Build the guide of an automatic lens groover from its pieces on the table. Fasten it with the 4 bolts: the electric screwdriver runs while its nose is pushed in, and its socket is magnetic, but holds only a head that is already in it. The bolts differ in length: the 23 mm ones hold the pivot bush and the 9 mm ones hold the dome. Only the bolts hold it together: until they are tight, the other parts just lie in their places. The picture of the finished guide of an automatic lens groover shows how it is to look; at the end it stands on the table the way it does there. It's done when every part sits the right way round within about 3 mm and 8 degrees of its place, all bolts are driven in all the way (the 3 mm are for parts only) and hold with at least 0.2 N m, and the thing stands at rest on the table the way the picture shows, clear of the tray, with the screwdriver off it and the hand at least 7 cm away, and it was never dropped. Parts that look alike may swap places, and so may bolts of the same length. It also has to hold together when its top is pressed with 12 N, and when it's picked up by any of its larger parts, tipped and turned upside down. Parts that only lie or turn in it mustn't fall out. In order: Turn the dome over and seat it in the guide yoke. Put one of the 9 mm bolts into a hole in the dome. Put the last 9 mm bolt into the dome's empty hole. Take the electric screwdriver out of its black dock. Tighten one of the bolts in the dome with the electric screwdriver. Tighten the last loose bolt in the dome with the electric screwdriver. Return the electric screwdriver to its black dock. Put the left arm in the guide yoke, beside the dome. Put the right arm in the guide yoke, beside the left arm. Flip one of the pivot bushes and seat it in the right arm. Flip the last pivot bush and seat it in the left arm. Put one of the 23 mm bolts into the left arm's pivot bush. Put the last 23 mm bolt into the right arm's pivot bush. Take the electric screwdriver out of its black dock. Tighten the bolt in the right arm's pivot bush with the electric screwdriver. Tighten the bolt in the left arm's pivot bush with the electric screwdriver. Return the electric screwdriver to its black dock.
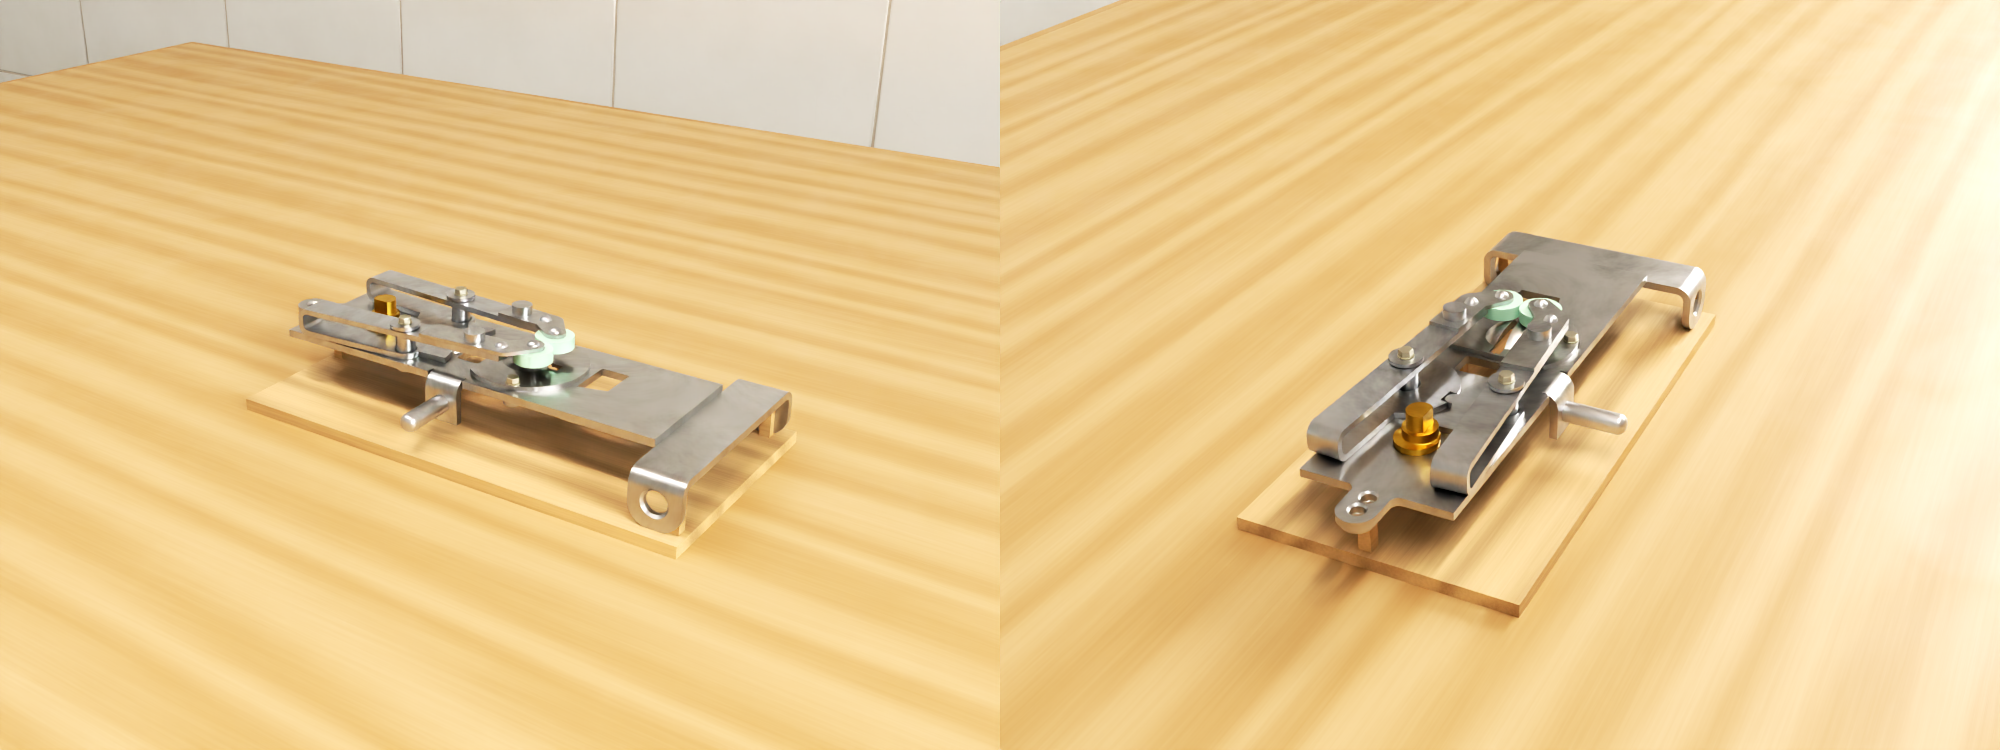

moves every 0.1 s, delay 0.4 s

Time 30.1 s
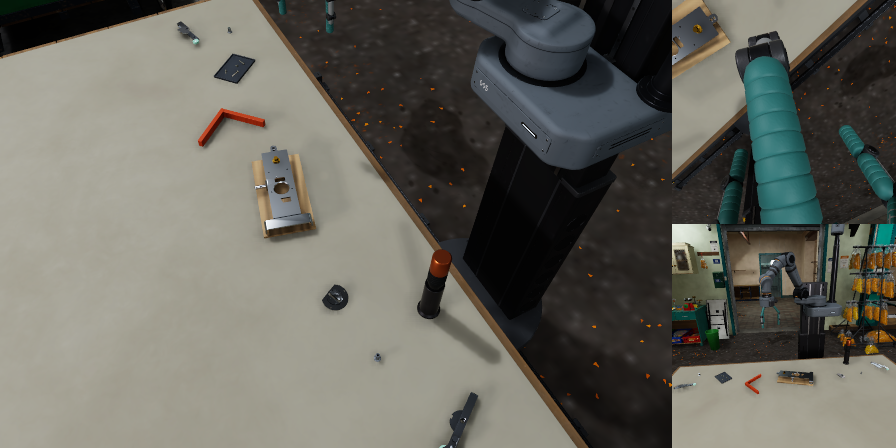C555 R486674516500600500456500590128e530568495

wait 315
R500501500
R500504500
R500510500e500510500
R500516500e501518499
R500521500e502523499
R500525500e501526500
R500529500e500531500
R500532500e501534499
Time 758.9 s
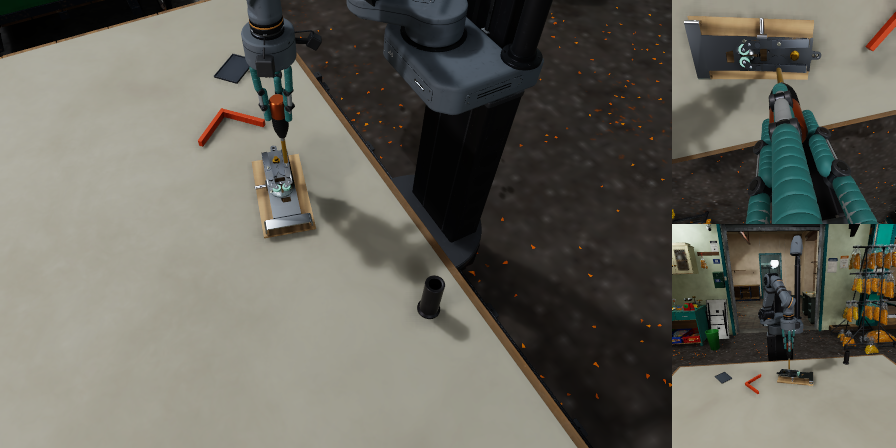C555 R465702470501600500417501556035e497600511

R500503500
R500504500
R500504500
hold
R500503500
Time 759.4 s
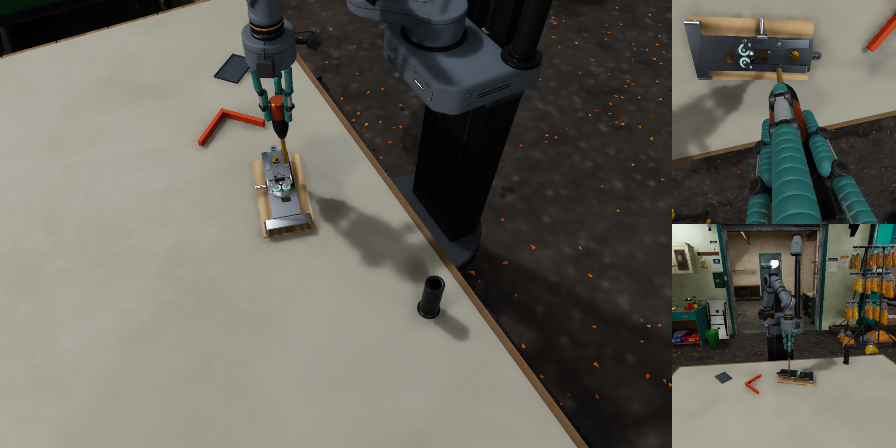C555 R465703470501600500417501555035e497600511

hold
hold
R500503500
hold
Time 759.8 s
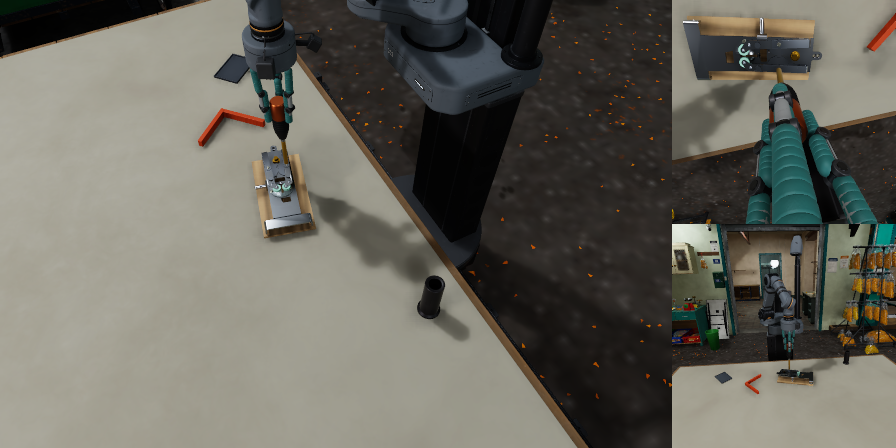C555 R465703470501600500417501556035e496600510

hold
R500503500
hold
hold
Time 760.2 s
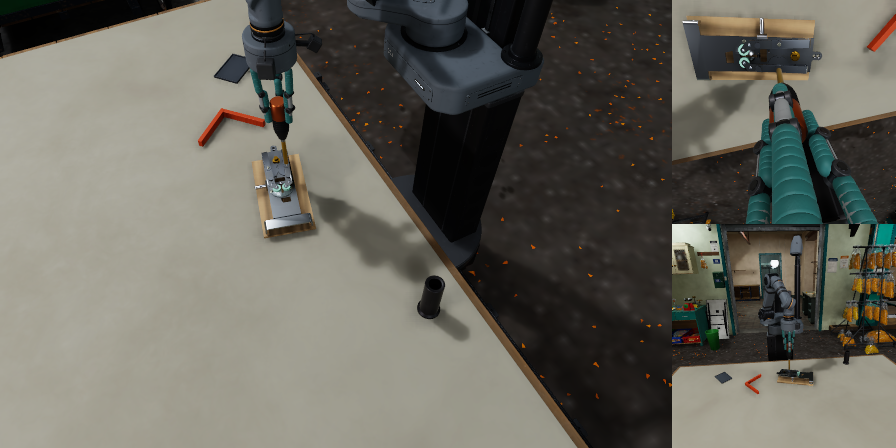C555 R465704470501600500417501556035e496600510

R500503500
hold
hold
hold
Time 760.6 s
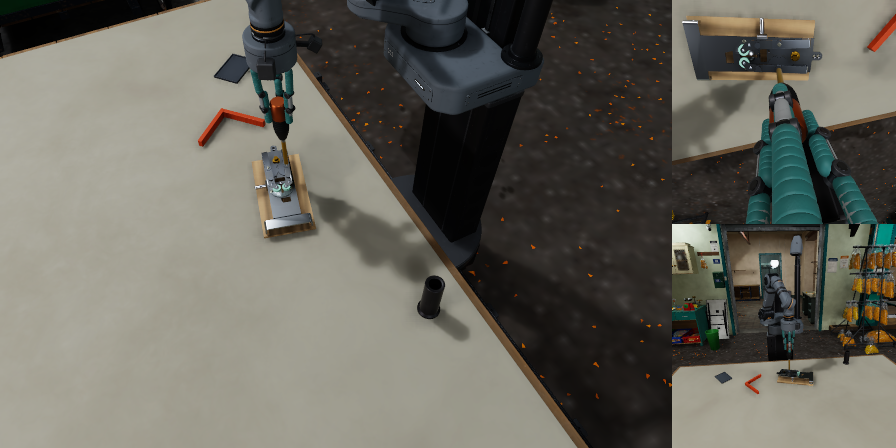C555 R465704470500600500417500555035e496600510

hold
hold
Re500494493
R499503500
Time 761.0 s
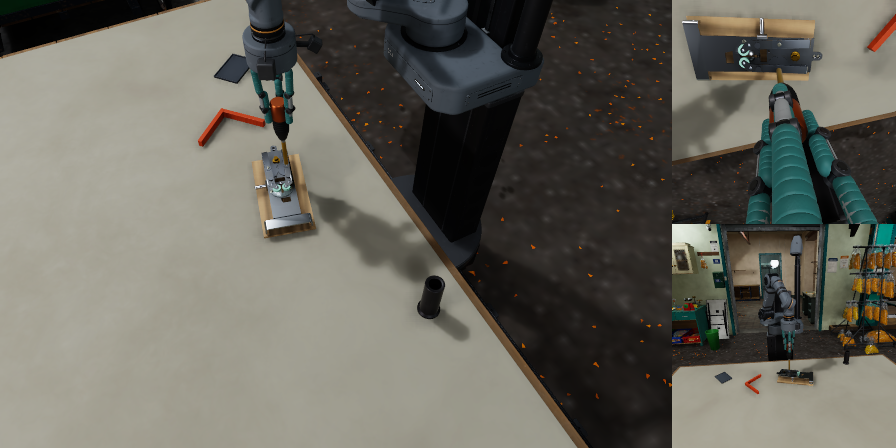C555 R465704470500600500417500555035e496600510

hold
R500503500
hold
hold
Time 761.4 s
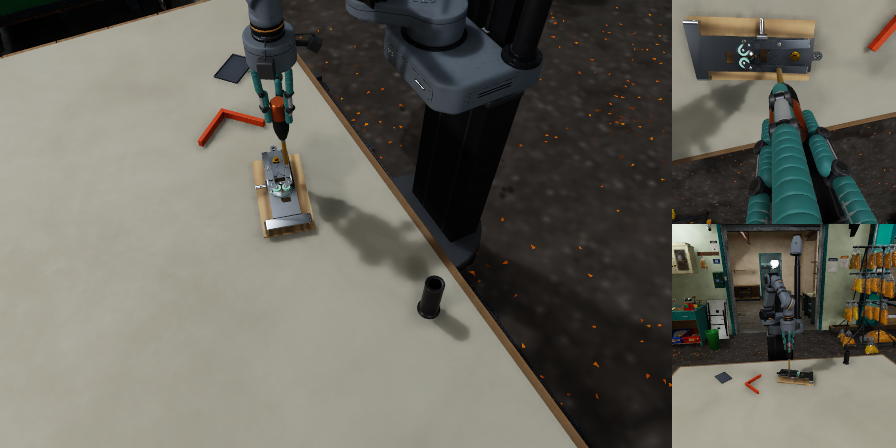C555 R465704470501600499417501556035e496599509

R500503500
R500504500
hold
hold
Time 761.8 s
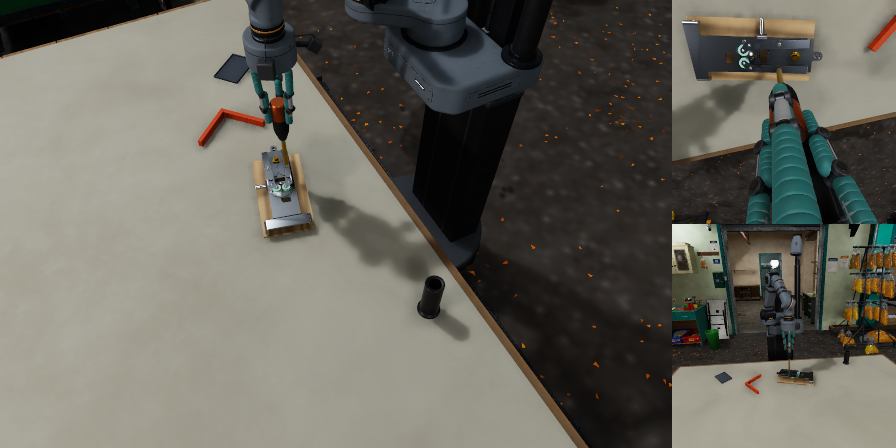C555 R465704470500600499417501556035e497599508

hold
hold
hold
R500504500
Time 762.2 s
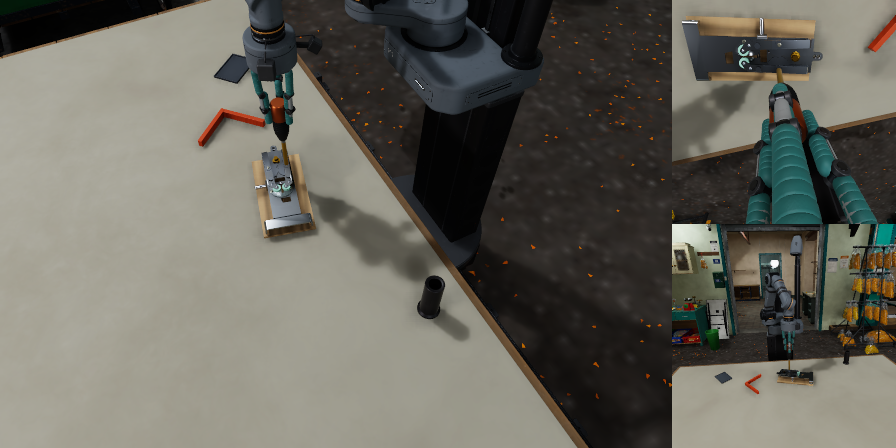C555 R465704470500600500417501556035e497599508

hold
hold
hold
hold
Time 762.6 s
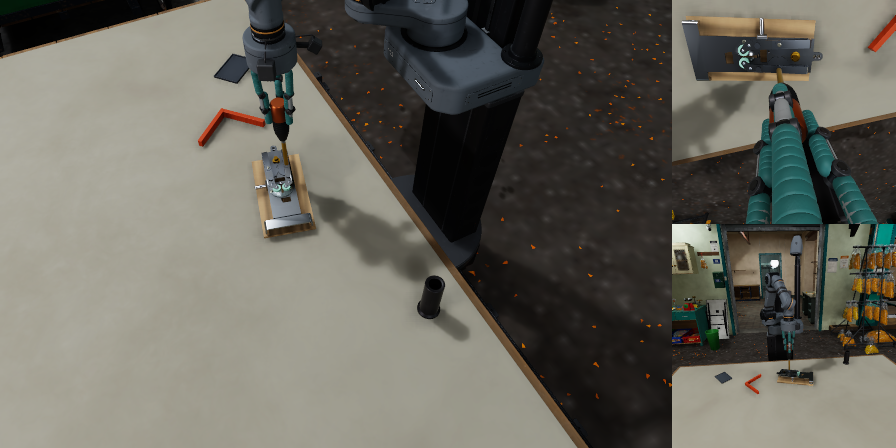C555 R465705470500600500417501556035e497599508

hold
hold
R499504500
hold
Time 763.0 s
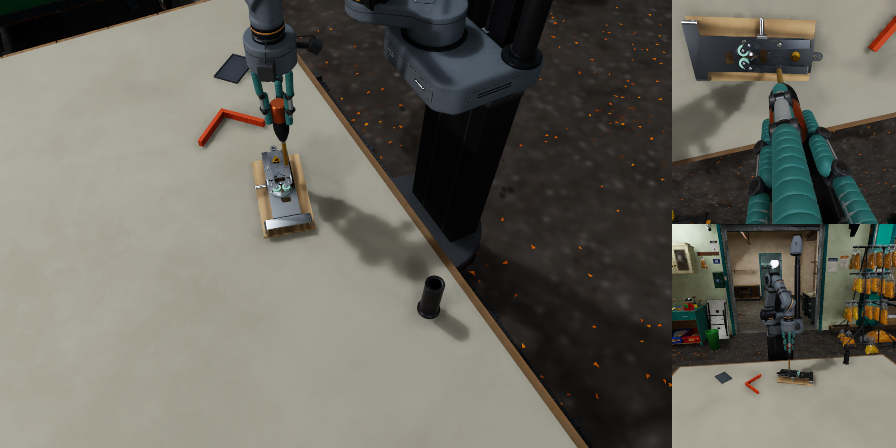C555 R465705470500600500417501556035e496599508

hold
hold
R500503500
hold
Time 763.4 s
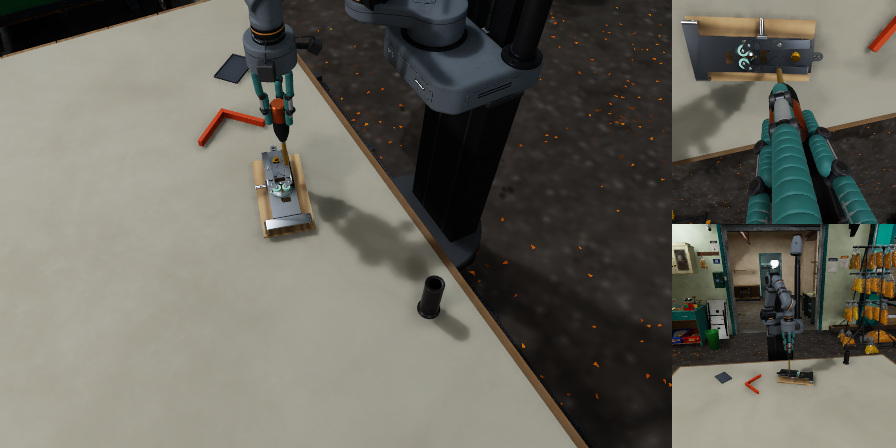C555 R465705470501600500417501555035e496599508

hold
hold
hold
R500504500
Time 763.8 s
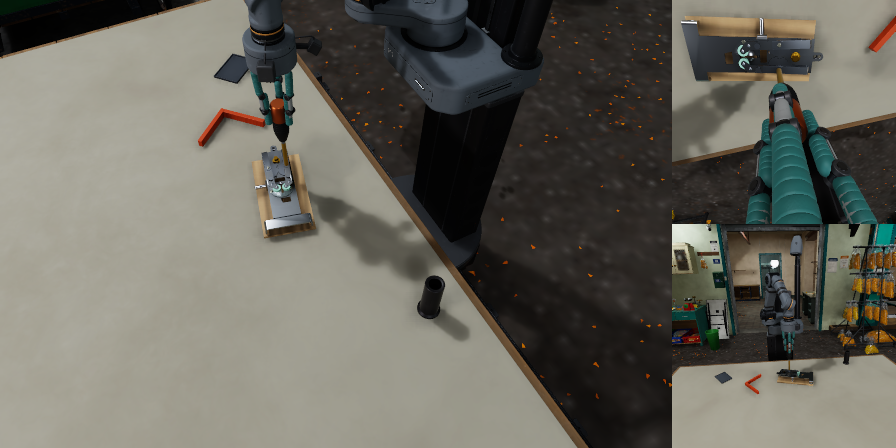C555 R465705470501600500417501556035e496599508

hold
hold
hold
hold
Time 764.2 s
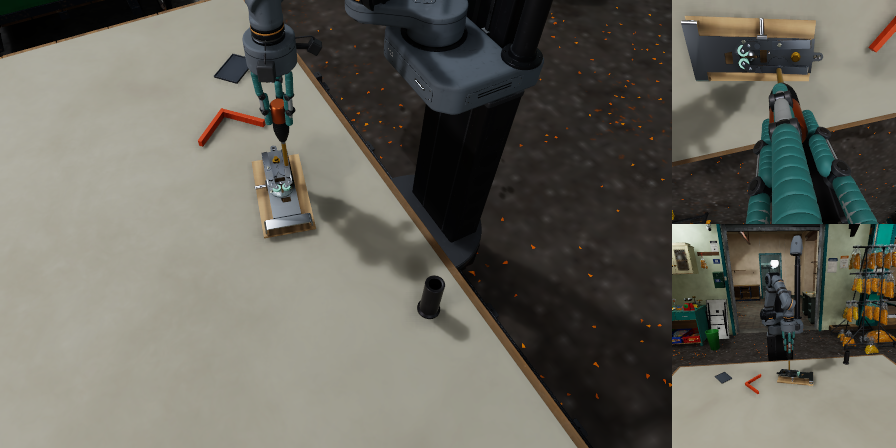C555 R465705470501600500417501556035e496599508

hold
hold
hold
hold
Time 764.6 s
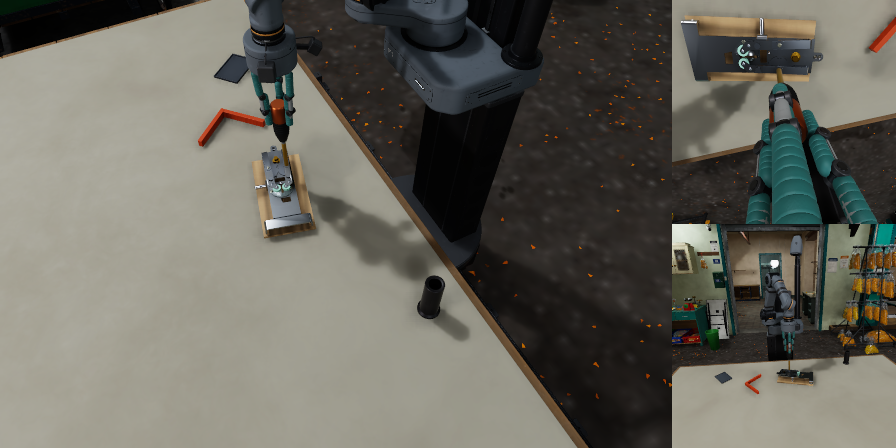C555 R465705470500600500417501555035e496599508

R500502500
R500499500
R500493500e499491499
R500489500e498485498
R500488500
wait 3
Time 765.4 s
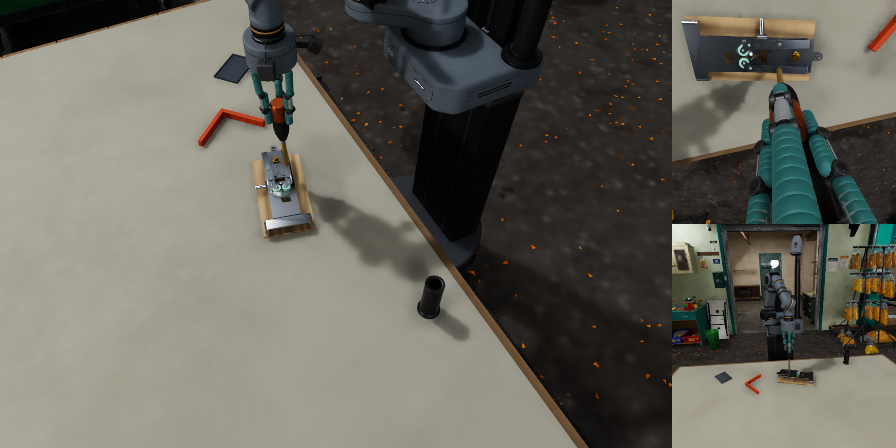C555 R465704470501600500417501555035e496597508

hold
R500499500
hold
hold
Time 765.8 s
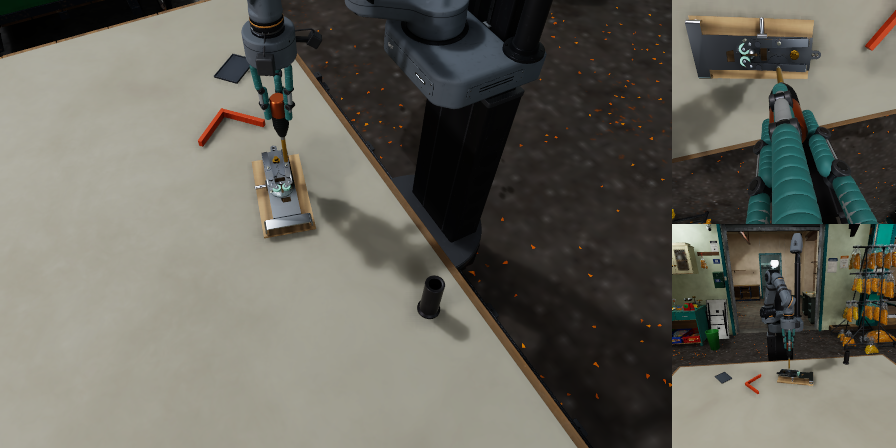C555 R465701470501600500417501556035e496595508

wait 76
R500496500
R501491498
R504486491
R508484481
R512486470
R516491461
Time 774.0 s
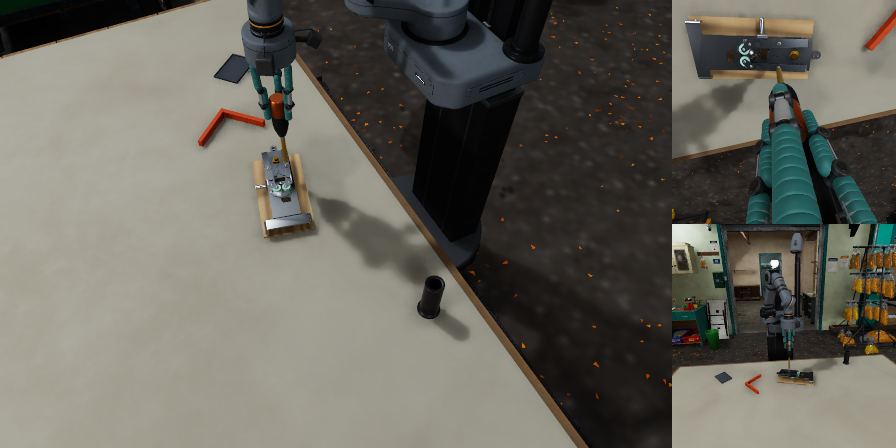C555 R465701470501600500417501556035e496595508

R519494457
R521495455
R523496457
R527495461
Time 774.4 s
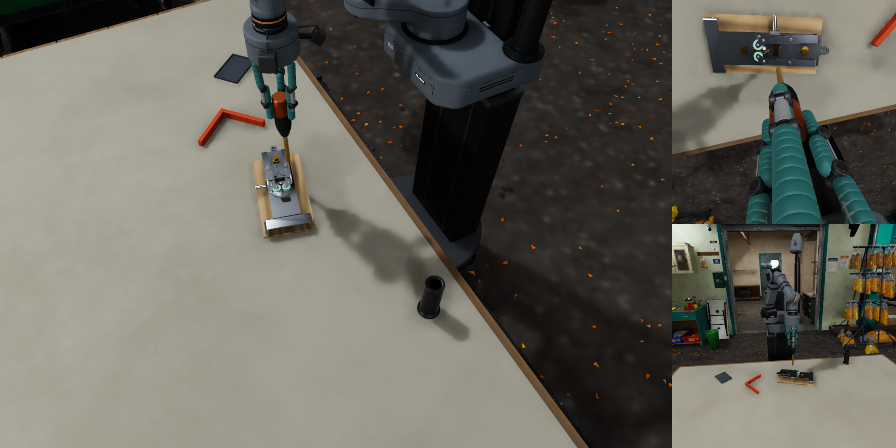C555 R468695462501600500417501556035e498594505

R533495465
R537495468
R540496471
R540496471
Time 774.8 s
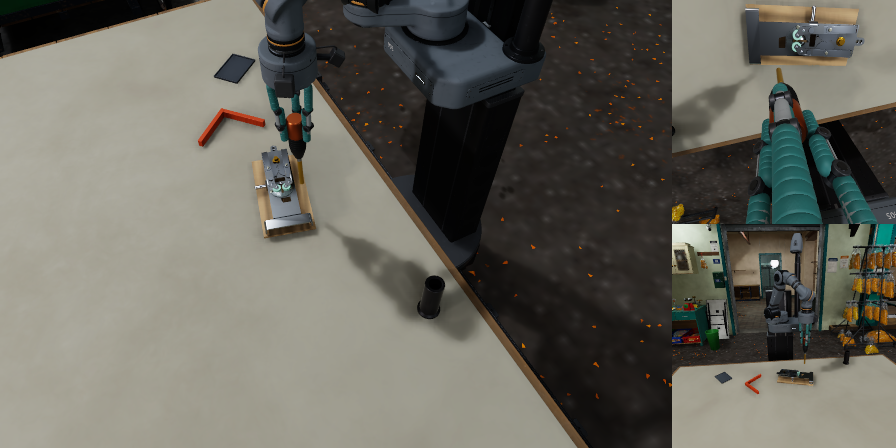C555 R478693443501600500417500556035e501596492

R539496470
R537495468
R536495466
R536496466
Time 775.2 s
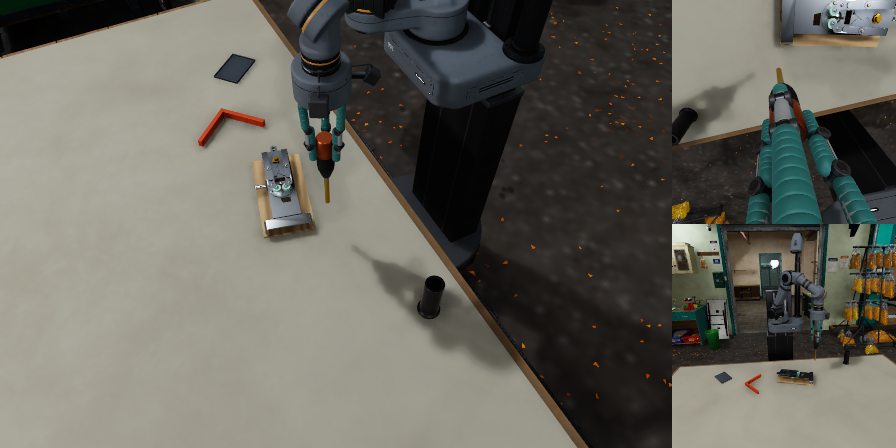C555 R493691429500600500417500556035e507596482

R536496465
R535495465
R534494465
R533494464
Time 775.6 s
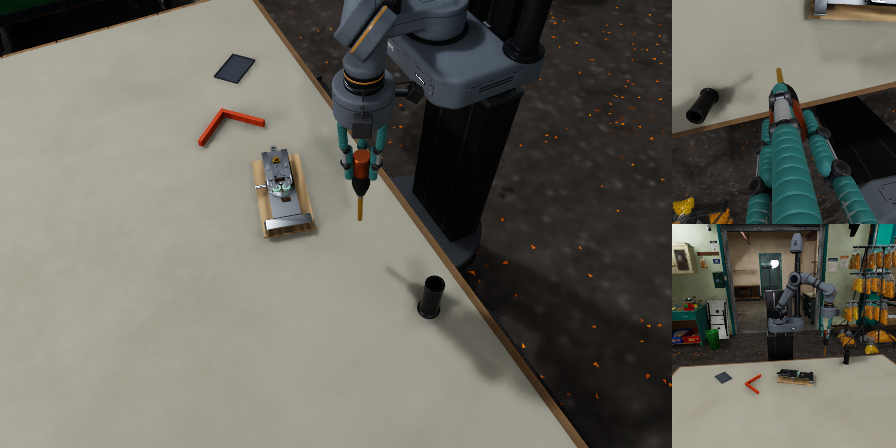C555 R510690415501600500417500556035e514598471

R532494463
R532495462
R528500466
R523506472
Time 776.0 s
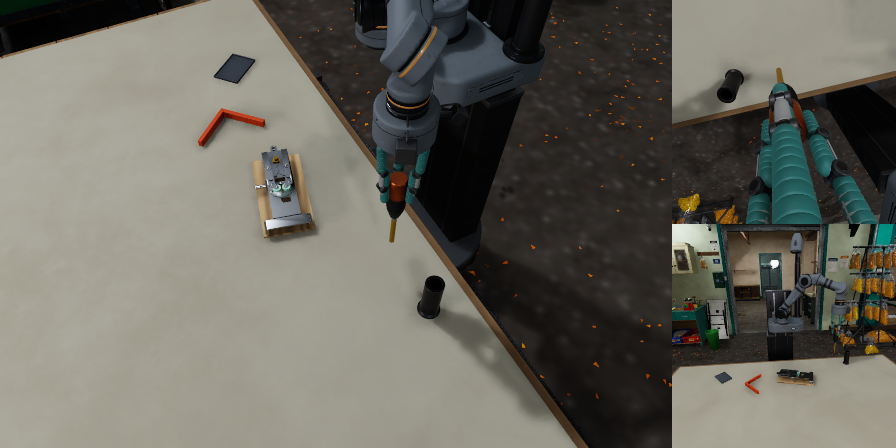C555 R525688400501600501417500556035e523603457

R515513481498500500500
R507521491
R502527498
R499531500
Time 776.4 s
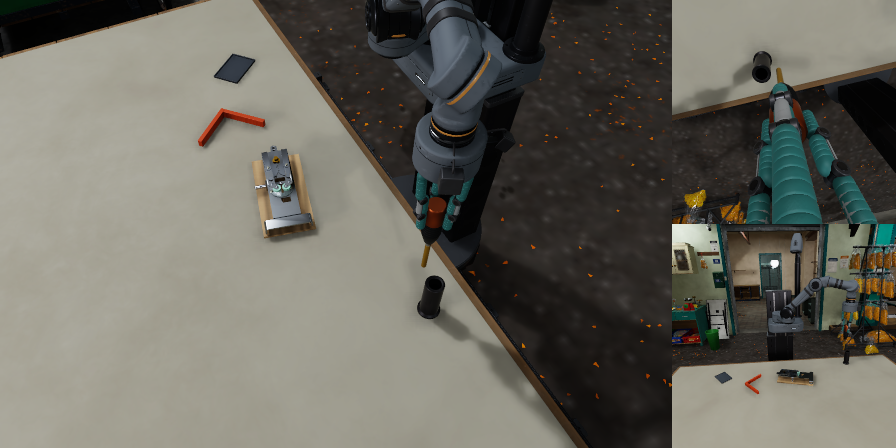C555 R538686385501600501417500556035e533610442

R500532500
R500532500
R500527501
R499518501
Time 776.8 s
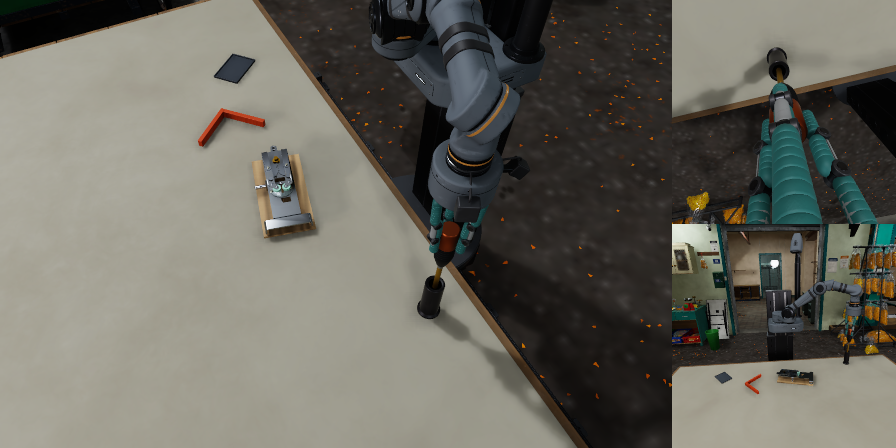C555 R544696378500600500417501556035e536615437

R499509501
hold
hold
hold
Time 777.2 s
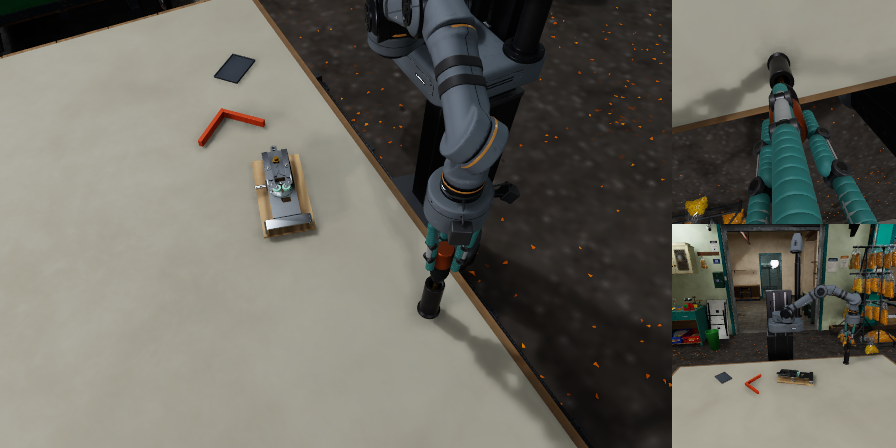C555 R544709378501600500417501556035e535620435

hold
hold
hold
hold
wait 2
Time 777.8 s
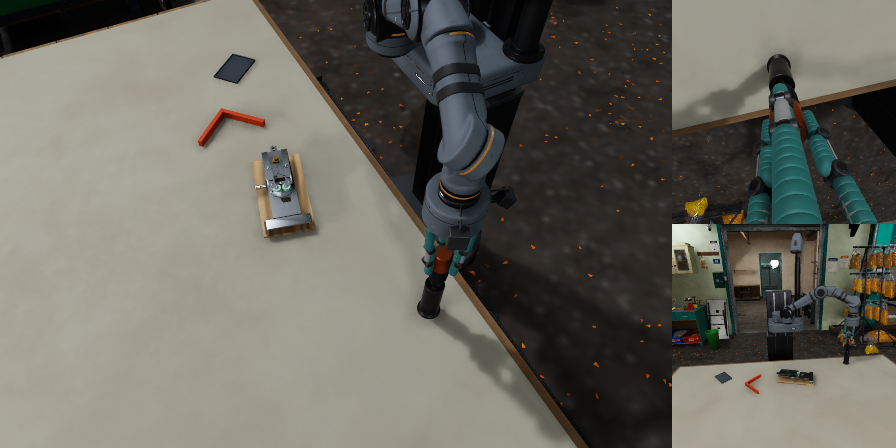C555 R544712378501600499417501556035e535621435

R500500500
R500502500e498506500
R500504500
R500506501
R500508501e500509501
R500508500
R500506500
R500499500
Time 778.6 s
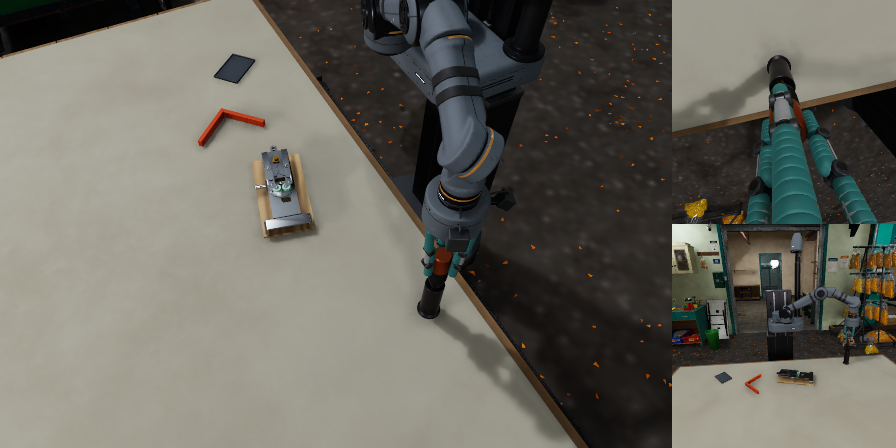C555 R544713378500600499417501556035e535623435

hold
hold
hold
hold
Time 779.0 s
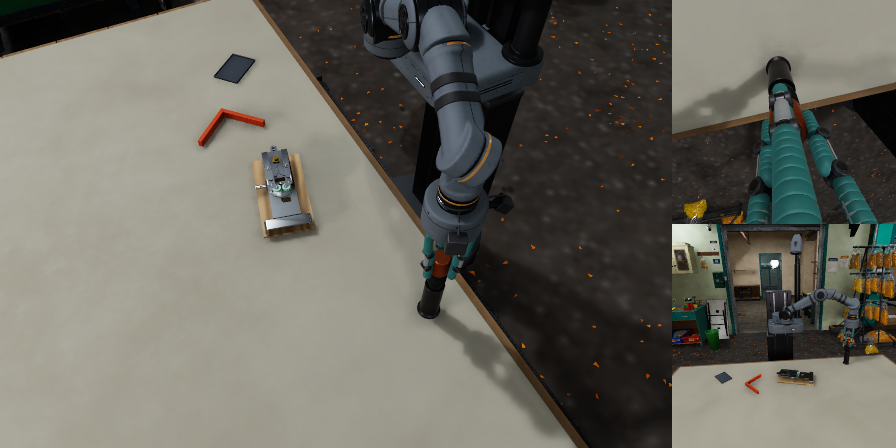C555 R544716379501600499417501556035e535625435

R500500500500500500518
hold
hold
hold
hold
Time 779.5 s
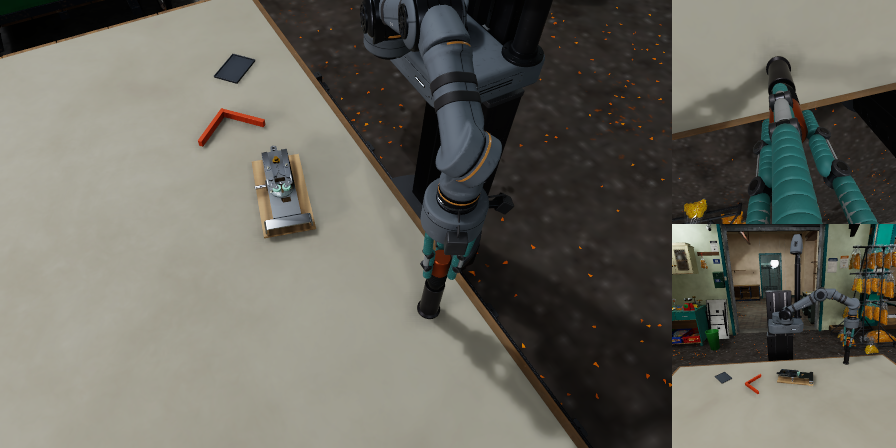C555 R544716379501600499417501556036e534625435

R500493500
R500483500
R500471500
R500462500
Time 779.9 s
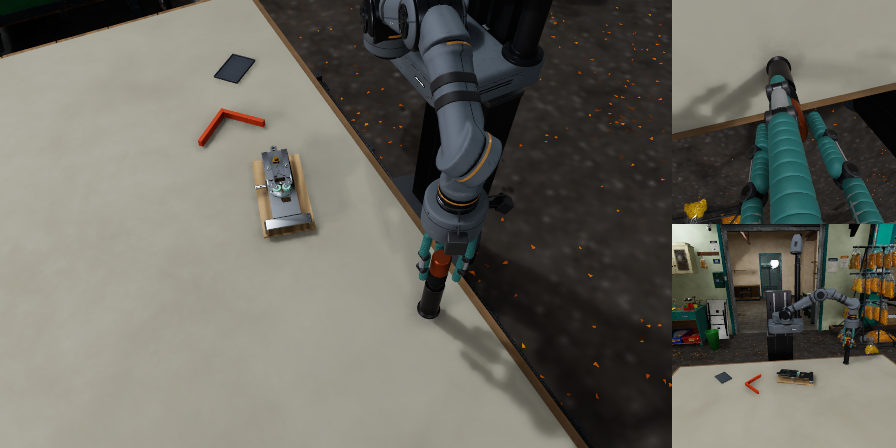C555 R544716379501600499417501556054e534625435

R500463500
R500472500
R500484500
R500494500
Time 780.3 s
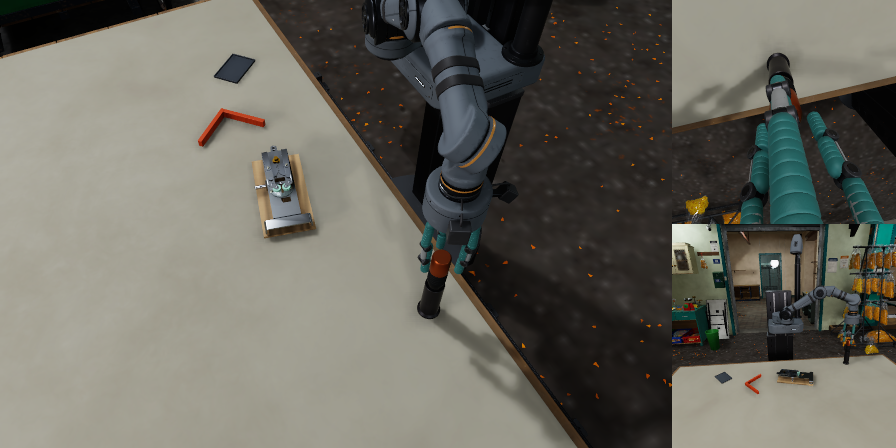C555 R543707379501600499417501556054e535622436

hold
hold
hold
hold
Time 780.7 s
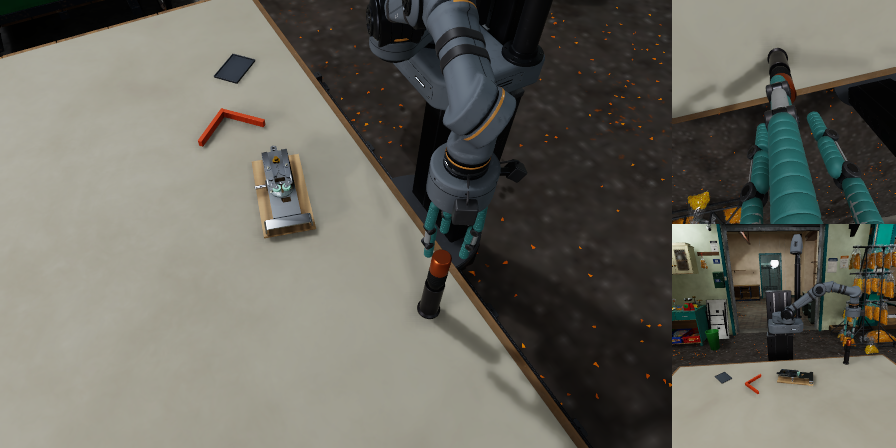C555 R544696378501600499417501556054e535617438

hold
hold
hold
hold
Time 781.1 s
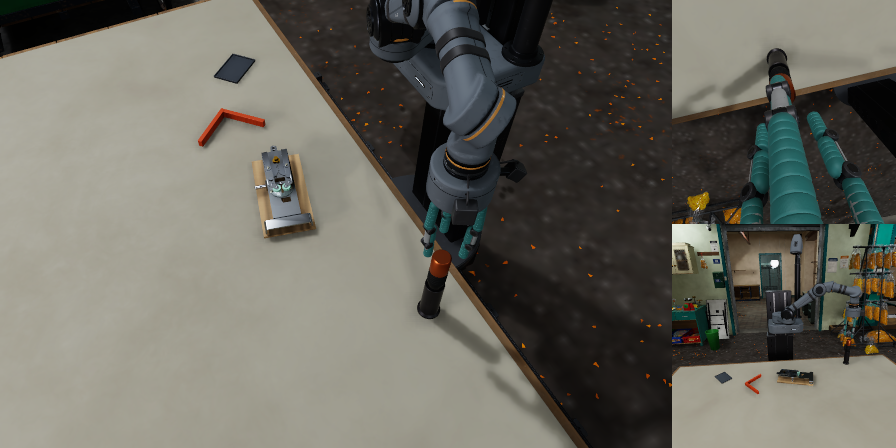C555 R543696379501600499417501556054e535617437

hold
hold
hold
hold
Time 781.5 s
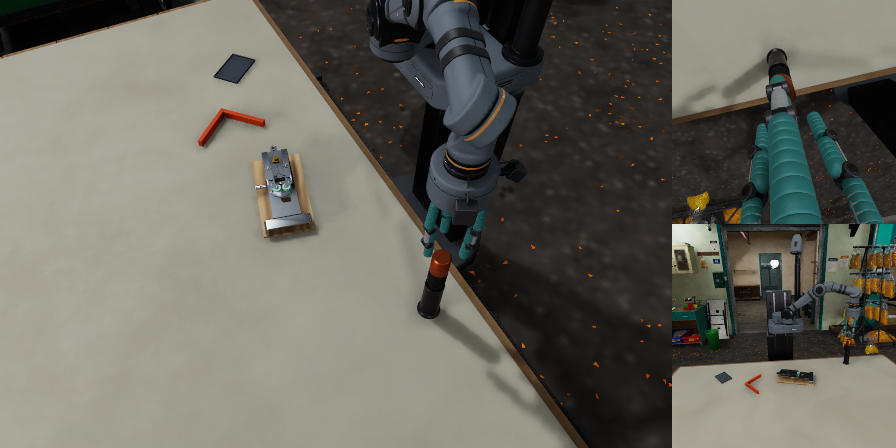C555 R543696379501600499417501556054e535617437

done
